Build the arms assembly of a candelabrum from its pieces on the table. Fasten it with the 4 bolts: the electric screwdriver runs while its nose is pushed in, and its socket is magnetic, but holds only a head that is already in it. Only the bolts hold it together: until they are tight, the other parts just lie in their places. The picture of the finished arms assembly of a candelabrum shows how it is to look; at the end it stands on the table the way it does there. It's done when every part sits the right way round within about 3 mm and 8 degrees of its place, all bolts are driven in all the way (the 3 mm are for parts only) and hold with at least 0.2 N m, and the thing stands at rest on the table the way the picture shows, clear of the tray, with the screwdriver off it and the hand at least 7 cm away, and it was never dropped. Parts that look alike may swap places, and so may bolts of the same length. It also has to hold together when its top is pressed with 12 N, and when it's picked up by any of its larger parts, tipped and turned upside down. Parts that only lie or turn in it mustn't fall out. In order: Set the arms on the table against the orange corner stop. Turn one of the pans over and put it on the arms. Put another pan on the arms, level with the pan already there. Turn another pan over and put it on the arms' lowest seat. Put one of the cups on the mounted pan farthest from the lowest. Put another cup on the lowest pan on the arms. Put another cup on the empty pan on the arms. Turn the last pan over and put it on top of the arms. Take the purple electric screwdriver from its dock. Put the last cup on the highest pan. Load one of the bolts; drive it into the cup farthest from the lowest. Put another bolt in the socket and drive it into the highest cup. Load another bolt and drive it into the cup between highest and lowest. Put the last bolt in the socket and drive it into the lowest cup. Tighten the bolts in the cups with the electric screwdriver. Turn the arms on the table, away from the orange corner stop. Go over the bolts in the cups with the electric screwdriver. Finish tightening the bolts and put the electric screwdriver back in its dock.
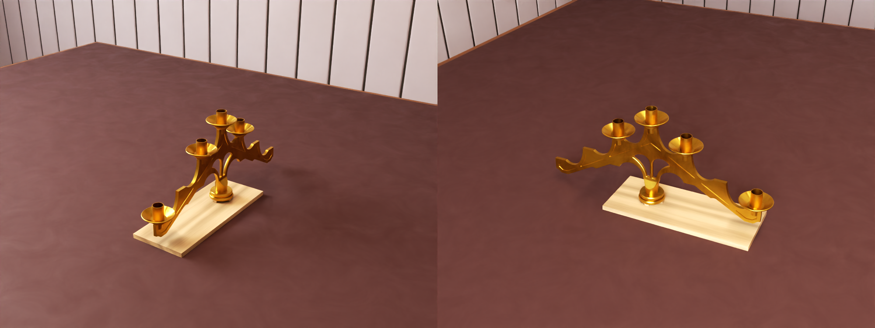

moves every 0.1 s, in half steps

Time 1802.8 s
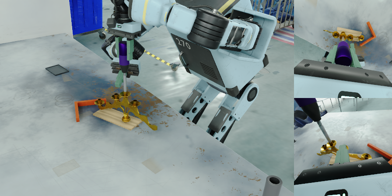C529 R472641526474534410404500528000e457646643 L479609514500600497420502560036e542569472

hold
hold
hold
hold
hold
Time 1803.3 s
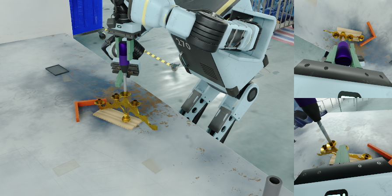C529 R472641526474534410404500528000e457646643 L479609514500600498420501560036e541572472

hold
hold
hold
hold
hold
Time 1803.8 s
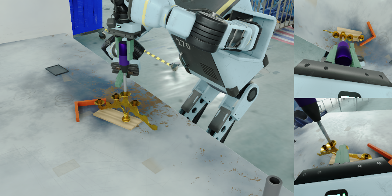C529 R472641526474534410404500528000e457646643 L479609514500600498420501560036e541572472

hold
hold
hold
hold
hold
